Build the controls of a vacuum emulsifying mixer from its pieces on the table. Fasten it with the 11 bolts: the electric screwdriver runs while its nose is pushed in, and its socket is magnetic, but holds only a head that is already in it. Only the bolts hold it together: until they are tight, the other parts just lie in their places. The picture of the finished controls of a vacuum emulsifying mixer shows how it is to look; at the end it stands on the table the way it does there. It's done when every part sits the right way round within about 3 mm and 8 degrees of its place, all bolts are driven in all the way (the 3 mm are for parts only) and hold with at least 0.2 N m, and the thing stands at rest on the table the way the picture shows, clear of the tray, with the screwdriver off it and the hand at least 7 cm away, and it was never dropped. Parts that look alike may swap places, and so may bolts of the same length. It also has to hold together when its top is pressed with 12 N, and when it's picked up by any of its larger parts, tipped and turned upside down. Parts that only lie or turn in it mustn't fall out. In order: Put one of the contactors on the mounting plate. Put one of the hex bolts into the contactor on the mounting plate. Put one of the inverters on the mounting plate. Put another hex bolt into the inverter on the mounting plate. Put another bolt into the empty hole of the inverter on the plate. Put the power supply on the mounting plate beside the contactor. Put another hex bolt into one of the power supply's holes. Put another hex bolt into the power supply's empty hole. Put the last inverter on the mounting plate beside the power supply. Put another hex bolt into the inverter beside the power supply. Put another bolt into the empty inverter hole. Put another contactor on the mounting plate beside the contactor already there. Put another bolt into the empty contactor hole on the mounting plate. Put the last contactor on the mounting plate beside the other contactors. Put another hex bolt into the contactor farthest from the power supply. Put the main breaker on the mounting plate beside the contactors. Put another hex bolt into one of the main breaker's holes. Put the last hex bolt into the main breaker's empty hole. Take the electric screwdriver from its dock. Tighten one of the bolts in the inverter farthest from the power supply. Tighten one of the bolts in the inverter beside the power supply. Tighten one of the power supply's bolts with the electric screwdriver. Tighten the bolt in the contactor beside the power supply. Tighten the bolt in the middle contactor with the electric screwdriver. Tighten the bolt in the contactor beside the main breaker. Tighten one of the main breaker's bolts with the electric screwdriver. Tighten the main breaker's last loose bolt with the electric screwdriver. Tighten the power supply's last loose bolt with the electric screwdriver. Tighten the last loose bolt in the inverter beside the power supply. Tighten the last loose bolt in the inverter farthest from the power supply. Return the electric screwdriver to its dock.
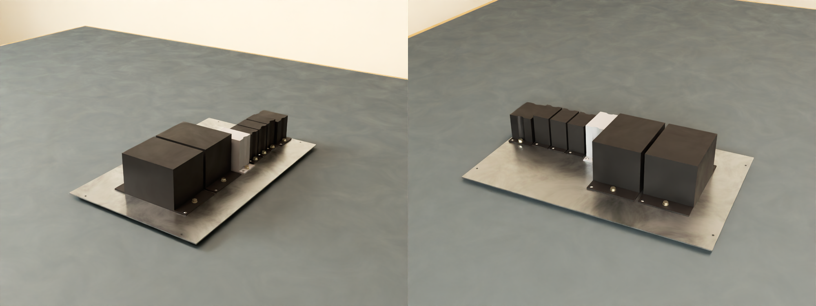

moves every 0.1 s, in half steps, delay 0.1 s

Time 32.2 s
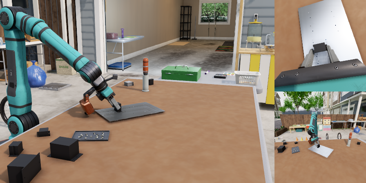C514 R472612607549583527549500413043

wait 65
R497496499
R491484495
R483470490
R474458485498498501500
R470452481499496503500
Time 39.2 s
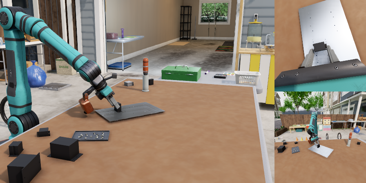C514 R470609606549583527549500413043

R469452468498488505500
R467452455495478509500
R468462442491468510500
R470476432490462513540
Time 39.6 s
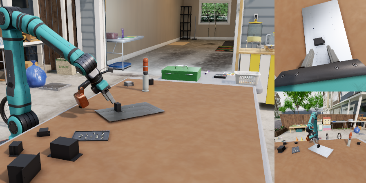C514 R465601599543585530557500418043

R474490426489460514540
R479498422487460515540
R482502423486458513540
R483504420486458513527
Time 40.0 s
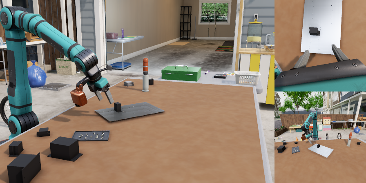C514 R460599584526591532578500437104

R483506420485458511500
R482504418482458510500
R482504418482458508500
R482504418482458508500
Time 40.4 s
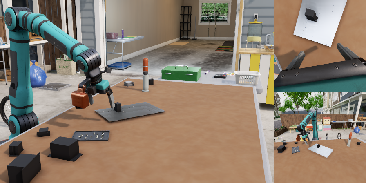C514 R457600569513595528591500460110

R482504418481460506500
R482502418481460506500
R484500419482460504500
R486502419482458504500
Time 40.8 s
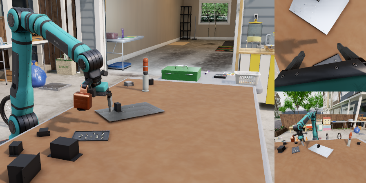C514 R454601554503598519599500484110

R486502419481458502500
R486502419480458500500
R487502421480460498500
R488504422481464497500
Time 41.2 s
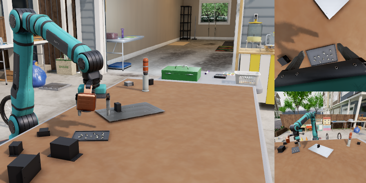C514 R452601541500600510600499507110

R490510426484470498500
R489516430488478499500
R490522448493486499500
R495526469
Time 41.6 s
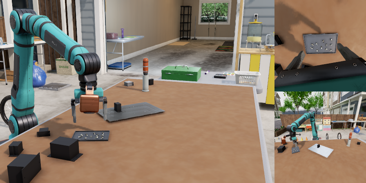C514 R450604526500600501597500526110

R497518488
R498508496
hold
hold
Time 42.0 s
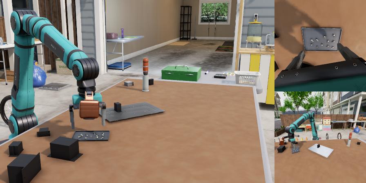C514 R450607524500600500596500527110

hold
R499496503
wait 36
R499492503497500499500
R501482502496504500500
R503474503492508497500
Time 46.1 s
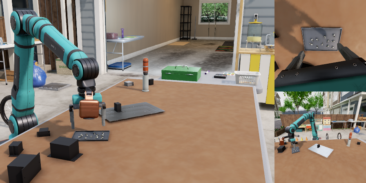C514 R450606525500600499597500526110

R509474500488516497500
R513478501481520495500
R519486503477526497500
R524490505472528497460
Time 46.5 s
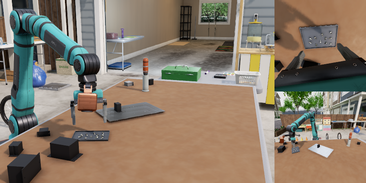C514 R453602525502599487599500512109

R526492504471530498460
R527492506469532498460
R526494504470532500460
R526496504470532502460
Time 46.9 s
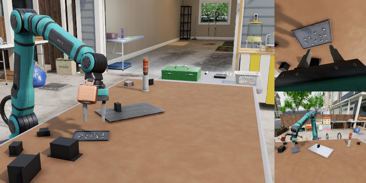C514 R457602525499596470600500494038

R526496504469532505475
R524494505470532507500
R524492505470532507500
R521492504471530508500
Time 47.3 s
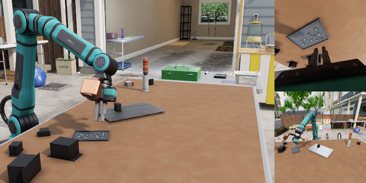C514 R462601526488588455597500474013

R519498503474530509500
R514504503476528510500
R506512499480524509500
R501518497484518507500
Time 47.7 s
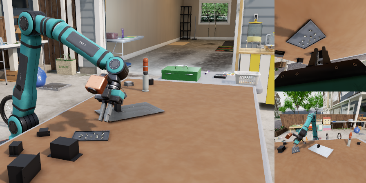C514 R465603525473579444590500456013

R498524495
R498524496
R499518498
R498506501
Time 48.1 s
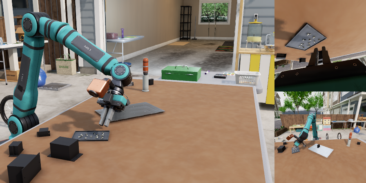C514 R465607524471577443589500454013

hold
hold
hold
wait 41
R497500499496502502500
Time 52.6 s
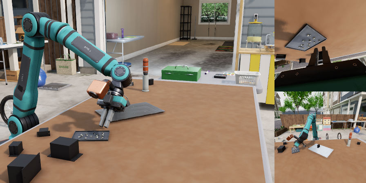C514 R465607524471577443589500454013

R497506497493502505500
R495510493488502507500
R494512492486500508500
R492512492482500510500
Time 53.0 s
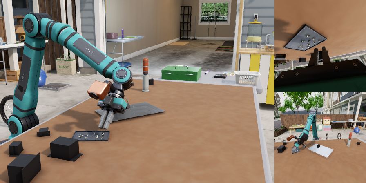C514 R464609523467572439588500453013

R492514492482502510500
R493514494481502511500
R495512493482502510500
R497512497484500507500
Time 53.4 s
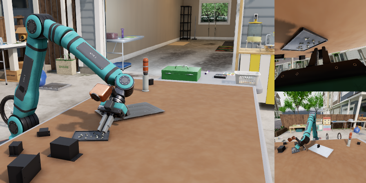C514 R463612522462563432588500452013

R497512499487500506500
R497514499491500504500
R497514499
R498512501
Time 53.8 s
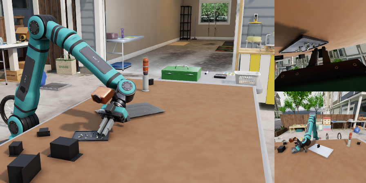C514 R463615521461557428588500452013

R499506503
R499502503
hold
hold
